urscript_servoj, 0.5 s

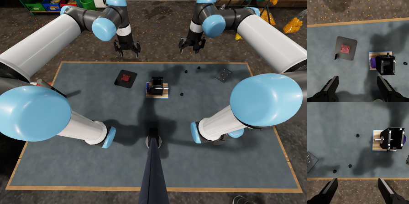R joints 8 -1 99 98 90 8, 516 -220 292, 0 0 -100, 0 100 0, 85. L joints 17 -2 99 96 90 13, 470 152 304, 0 -1 -100, -7 -100 1, 82. Camera -99 1 842, 43 0 -90, 1 -100 0
servoj([0.1389, -0.0217, 1.7345, 1.7136, 1.5699, 0.1389]) # right
rq_move(0) # right
servoj([0.3019, -0.0401, 1.7205, 1.6760, 1.5692, 0.2300]) # left
rq_move(10) # left

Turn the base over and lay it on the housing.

servoj([0.1394, -0.0211, 1.7339, 1.7129, 1.5708, 0.1394]) # right
servoj([0.2006, 0.0094, 1.9605, 1.9733, 1.5695, 0.0186]) # left
rq_move(9) # left
